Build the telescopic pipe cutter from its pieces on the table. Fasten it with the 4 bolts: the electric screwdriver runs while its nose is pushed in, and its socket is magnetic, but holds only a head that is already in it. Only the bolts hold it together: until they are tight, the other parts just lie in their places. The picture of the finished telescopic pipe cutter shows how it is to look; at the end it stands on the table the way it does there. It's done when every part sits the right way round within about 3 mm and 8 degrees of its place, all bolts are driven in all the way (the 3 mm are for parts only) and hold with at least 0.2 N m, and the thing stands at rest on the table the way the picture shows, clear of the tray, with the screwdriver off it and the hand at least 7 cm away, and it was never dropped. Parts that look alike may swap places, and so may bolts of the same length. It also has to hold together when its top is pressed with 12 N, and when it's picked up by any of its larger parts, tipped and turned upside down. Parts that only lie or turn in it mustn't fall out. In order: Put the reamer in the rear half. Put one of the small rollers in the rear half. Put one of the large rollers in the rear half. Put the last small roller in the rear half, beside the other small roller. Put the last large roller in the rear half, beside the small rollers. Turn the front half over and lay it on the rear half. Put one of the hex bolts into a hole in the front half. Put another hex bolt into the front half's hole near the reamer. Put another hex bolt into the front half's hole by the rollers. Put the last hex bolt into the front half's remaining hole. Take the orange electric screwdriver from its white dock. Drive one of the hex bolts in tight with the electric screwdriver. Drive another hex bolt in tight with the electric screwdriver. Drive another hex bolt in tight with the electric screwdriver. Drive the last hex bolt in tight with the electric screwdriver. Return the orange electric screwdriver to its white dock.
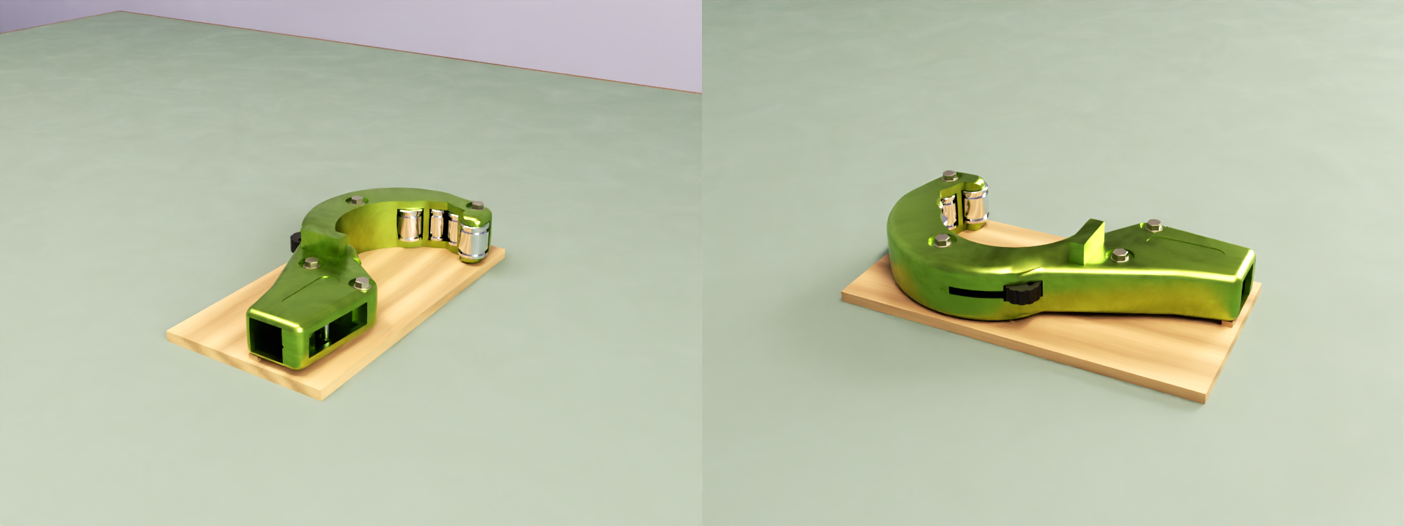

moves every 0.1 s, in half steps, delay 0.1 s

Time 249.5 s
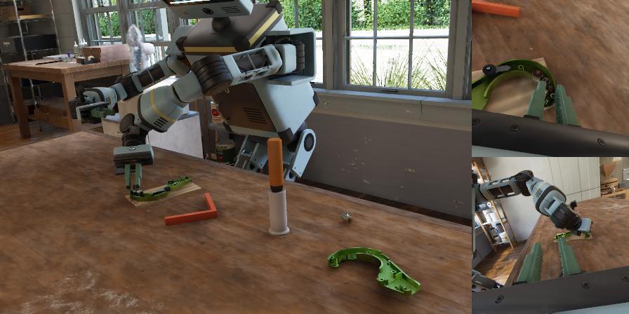C518 R384581656571500430430500429026e380575764 L417619569504563422400501496016e479547594

L502464498e504470494
L502462496
L500470498
L500480498
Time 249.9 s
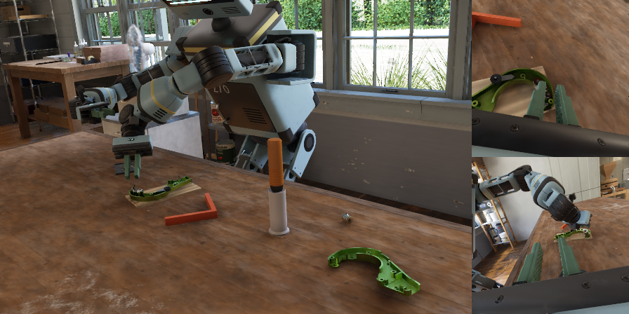C518 R384581656571500430430500429026e380576764 L417611568504563422400501496016e480541592

hold
L500498500
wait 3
B502503500
B505508500
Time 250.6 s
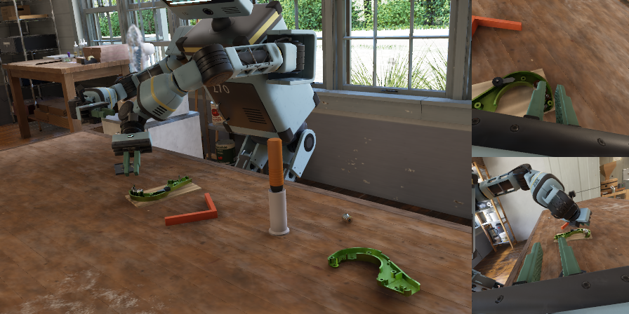C518 R384581656571500430430500429026e380575764 L417609568504563422400501496016e480539592

B509515500
B514522500
B517528500
B519531500
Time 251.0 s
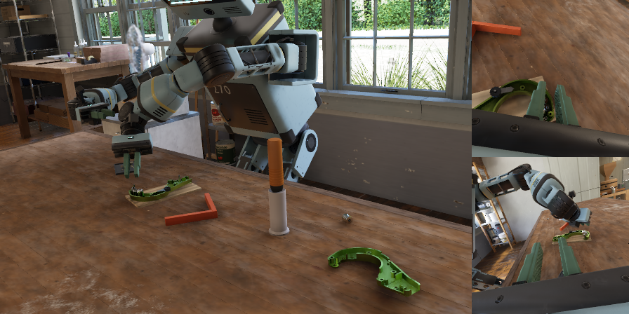C518 R385581650571500430430500429026e382575757 L419609562504563422400501496016e482539585

L500500498 B520532500
B519532500
B518530500
B515525500
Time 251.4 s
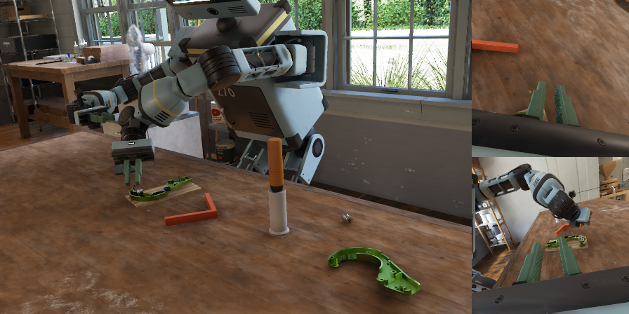C518 R389581633571500430430501429026e386575741 L422609545504563422400501496016e486539569

B512519500
B508513500
B504506500
hold
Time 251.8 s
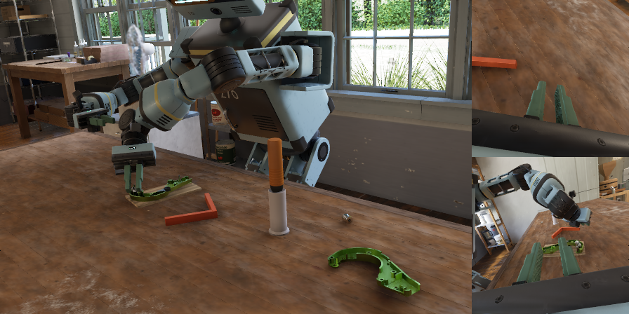C518 R392581623571500430430501429026e388576731 L425609534504563422400501496016e488539559

hold
hold
hold
hold
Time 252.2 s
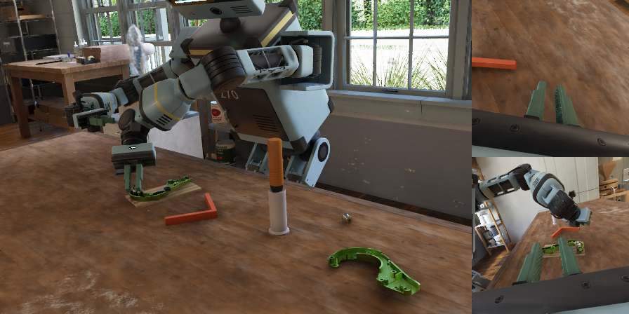C518 R391581623571500430430500429026e388575731 L425609535504563422400501496016e488539559

hold
hold
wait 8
L500498500500500500521
L500488502
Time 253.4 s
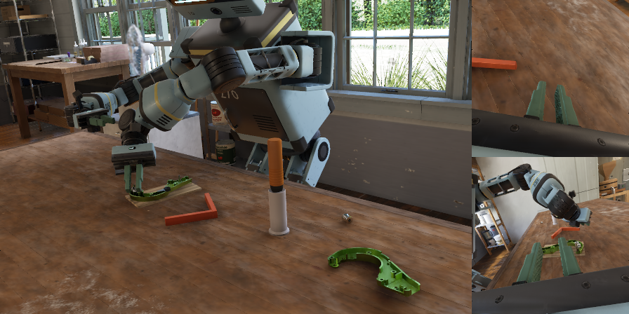C518 R392581623571500430430500429026e388576730 L425609534504563422400501496016e488539558

L500474506504502498500
L501456516509506493500
L506446529515512487500
L512464551528522480500
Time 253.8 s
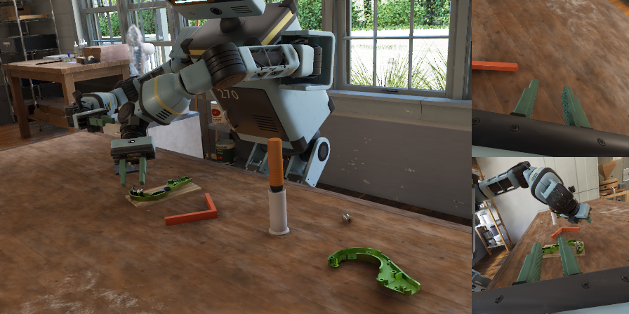C518 R392581623571500430430500429026e388576730 L425604536504565424400504498037e489535558

L518492570540530475500
L524508576544534476500
L528512575544536480500
L532512571544540481500
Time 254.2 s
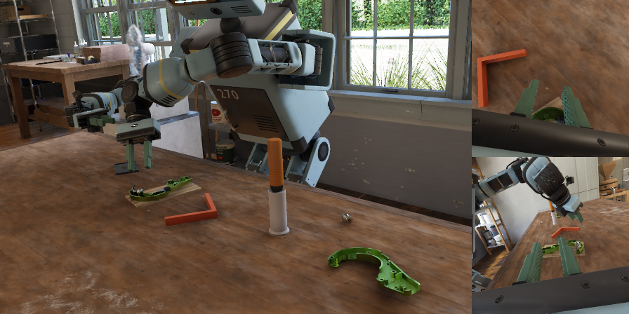C518 R392581623571500430430500429026e388576730 L429600550502582443404517522037e495530553

L537506565543540485500
L541496558543542489500e551500464
Re500500500 L548490546543544493500
L558490529540546499500e582512453
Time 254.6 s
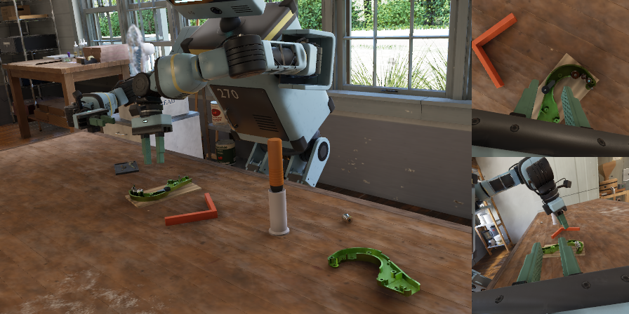C518 R392581623571500430430501429026e388575730 L437600564499596472418515555037e504530546

Re498508502 L569498512538546503500
L577492488529546510500e614514453
L591510471521542510500
L590504457511536511500
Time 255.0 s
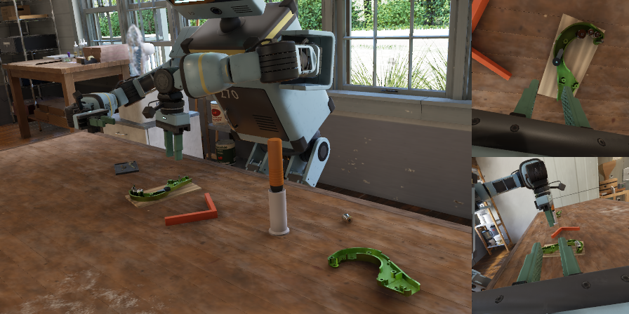C518 R392582623571500430430501429026e388576730 L452600567492600500443495582037e525535536

L592516451503530506500
L588514449498528504500
L586512449494526503500e604506503
L588512451492524501500
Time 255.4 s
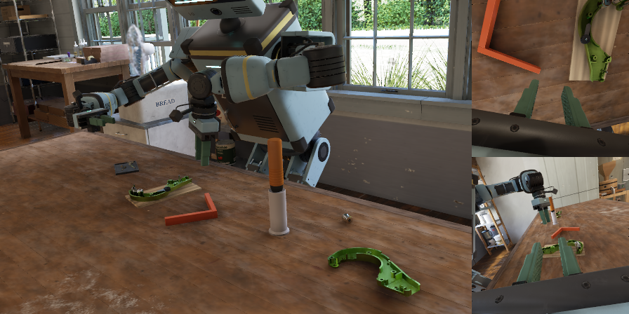C518 R392581623571500430430500429026e388576731 L471601557487599507466489593037e551539532

L592514451490524499500
L594514456486524497500
L594512458484526497500
L594510456484526495500
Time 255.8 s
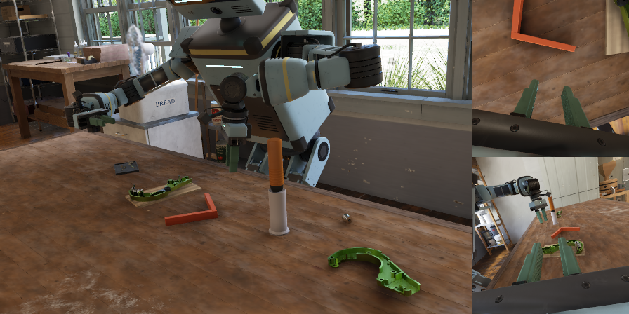C518 R392581623571500430430501429026e388575730 L491604547488599502484496599037e574540535

L598508450485528491500
L601506448483530489500
L599504448481532486500
L597502448479534484500
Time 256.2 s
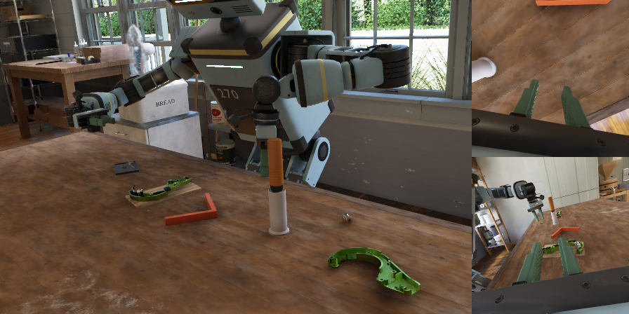C518 R392581623571500430430500429026e388575730 L513606536493599492506508599037e593543544

L595498448478538480500
L593494447478542476500e554512549
L589490447478544474500
L580486452478546472500
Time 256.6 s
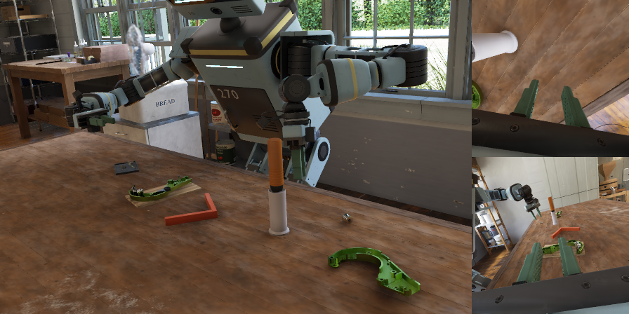C518 R392581623571500430430500429026e388576730 L534605525503597477536521591037e608545555

L572484456478550470500e535508539
Re500496500 L555486460481550468500
L543486463481548466500e516504519
L533490467483548464500
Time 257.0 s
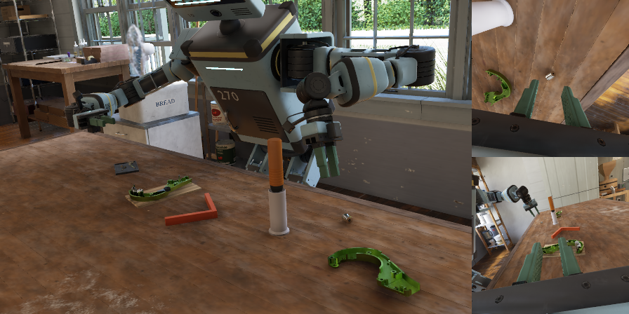C518 R392581623571500430430501429026e388576731 L550602515512591460571521568037e615546564

L524500472485546465500
L514526475487544469500
L507556483490536473500
L505568488493522483500
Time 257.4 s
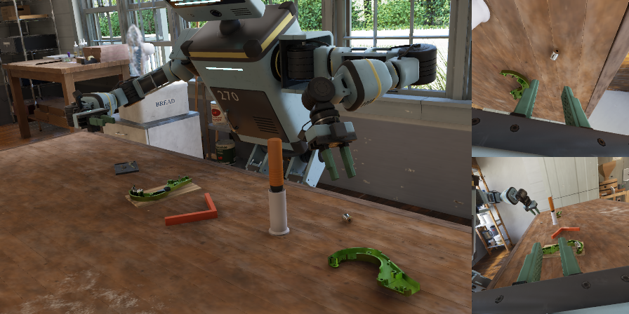C518 R392581623571500430430500429026e388576731 L555603508517581444593506537037e617546566

L503562492497510494500
L500542496
L498520500
L500508500
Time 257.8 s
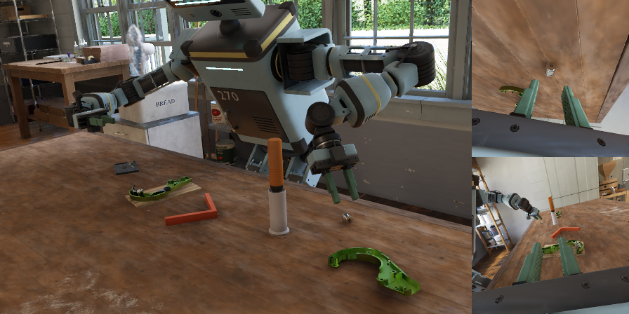C518 R392581623571500430430500429026e388576731 L556616506517578440597499526037e615546563

hold
hold
hold
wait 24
L500500500500500500492
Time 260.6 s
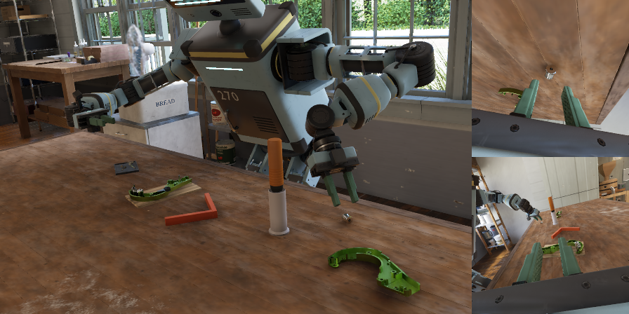C518 R392581623571500430430500429026e388576731 L556617506517578440596499526037e614546563

L500506500
L498514500
L496526498500498500500
L496534496
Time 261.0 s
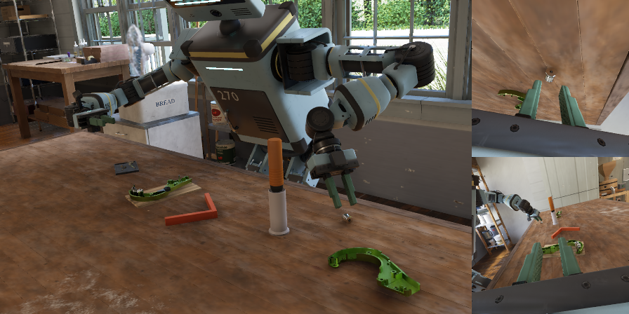C518 R392581623571500430430500429026e388576731 L555619506517578440596499527029e614546562

L500532496
L500524498
L502514500
L500508500
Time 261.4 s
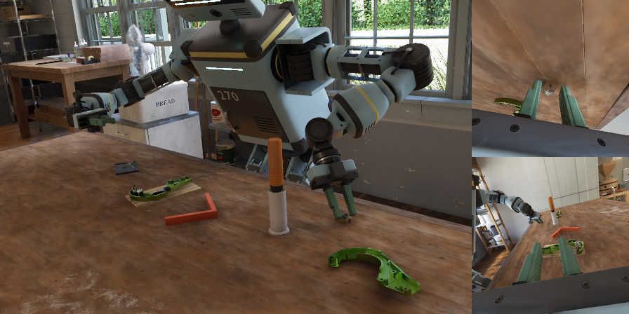C518 R392581623571500430430500429026e388576731 L555625505518578440596499527029e611546559

hold
hold
L500500500500500500471
hold
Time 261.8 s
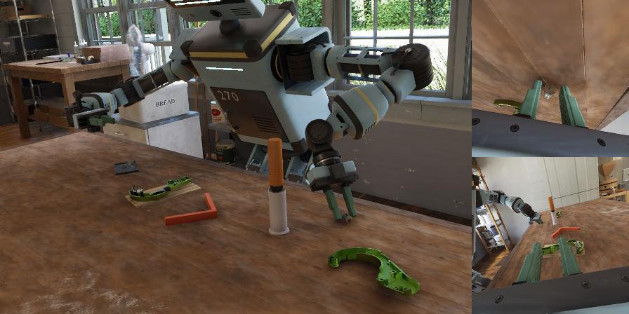C518 R392581623571500430430500429026e388576731 L555626505518578440596499527029e611547558

hold
hold
L500498500
L500492500
L500484500
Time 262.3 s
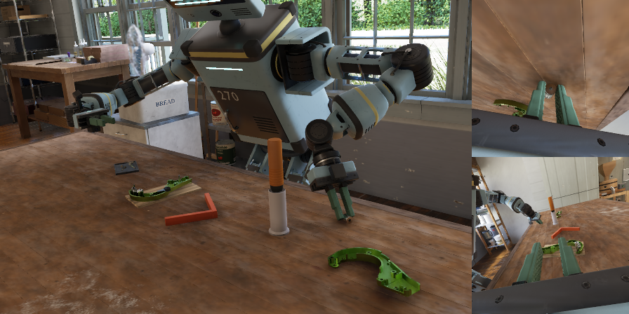C518 R392581623571500430430500429026e388576731 L555625505518578440596499527017e611547559

L500472500
L500464500
L500468500
L500478498
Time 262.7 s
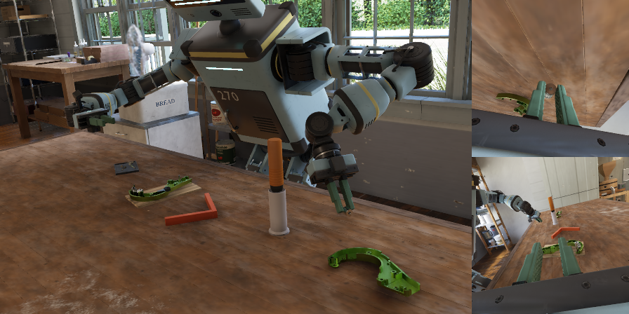C518 R392581623571500430430500429026e388576731 L555620505518578440596499527017e613546560

L500490498
hold
hold
hold
hold
